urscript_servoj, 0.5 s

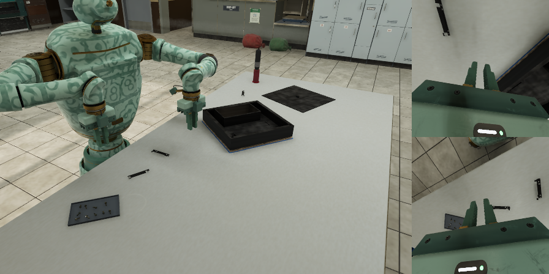R joints 106 53 -94 132 123 -106 112, 400 -198 887, 0 0 -100, 0 100 0, 16. L joints 90 30 -77 98 121 -121 -74, 524 126 871, 0 0 -100, 3 100 0, 16. Torso joints 224. Base. Camera 1258 -586 1407, -59 64 -50, 73 68 0
servoj([1.8426, 0.9320, -1.6416, 2.2978, 2.1488, -1.8494, 1.9501]) # right
rq_move(217) # right
servoj([1.5779, 0.5322, -1.3410, 1.7178, 2.1167, -2.1171, -1.2935]) # left
rq_move(218) # left
set_torso([0.224])
set_base([0.000, 0.000, 0.0000])

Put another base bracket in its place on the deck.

servoj([1.6515, 0.3247, -1.4839, 1.8107, 2.1114, -2.0151, -0.7983]) # left
set_base([0.000, 0.000, 0.0004])
